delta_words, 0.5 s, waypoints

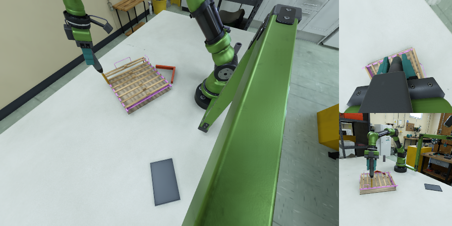R -341 312 431, -29 95 -12, -43 -2 90, 34. Camera 528, 0 88 47, 100 0 0

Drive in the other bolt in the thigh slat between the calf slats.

R right 1 down 5 tipaway 0 close 34
